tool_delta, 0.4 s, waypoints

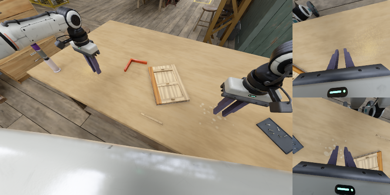R 310 399 190, 0 100 0, -95 0 31, 23. L -289 425 467, 0 100 0, -87 -1 50, 22. Base. Camera 530, 0 84 55, 100 0 0

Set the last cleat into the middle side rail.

R500500500 L521384507501501444500 B500500500
